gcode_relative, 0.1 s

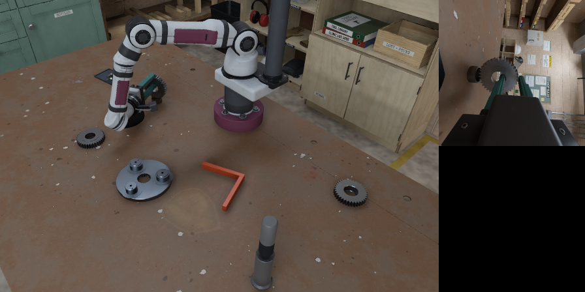R 169 -263 92, -86 -50 -1, -1 -1 100, 29. Camera 737 746 758, -50 -57 -65, -75 66 0

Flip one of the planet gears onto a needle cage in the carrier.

G91 G1 X4.7 Y5.4 Z6.9 A-0.7 B-2.6 C-0.2 S1.0
